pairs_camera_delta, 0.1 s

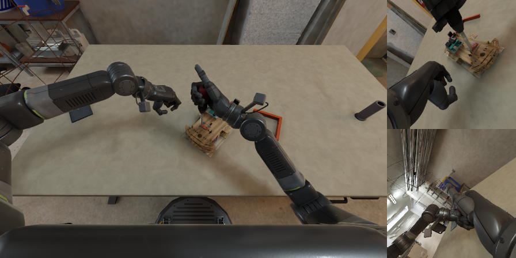R -30 -104 440, -99 3 -12, -7 -90 43, 0, tips 66 94 79, 22 34 72, 5 28 62, -11 28 63, -30 56 80. L -97 -68 605, 0 53 85, -87 42 -26, 4, tips 17 -33 106, 18 -61 108, 7 -44 74, -10 -40 66, -21 -39 59. Base. Head 0 55. Camera 590, 0 -53 -85

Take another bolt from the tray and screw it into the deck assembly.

R: position x=+0 y=+1 z=+2 rotation rx=+0.0 ry=+0.1 rz=+0.0 thumb thumb_x=-2 thumb_y=+1 thumb_z=+0 index index_x=+0 index_y=+0 index_z=-2 middle middle_x=+0 middle_y=+2 middle_z=-2 ring ring_x=+0 ring_y=+2 ring_z=-3 little little_x=+0 little_y=+1 little_z=+1 | L: position x=+0 y=+0 z=+0 grip=-1 thumb thumb_x=+0 thumb_y=+0 thumb_z=+0 index index_x=+0 index_y=+0 index_z=+0 middle middle_x=+0 middle_y=+0 middle_z=+0 ring ring_x=+0 ring_y=+0 ring_z=+0 little little_x=+0 little_y=+0 little_z=+0 | base forward=+0 left=+0 turn_left=+0.0
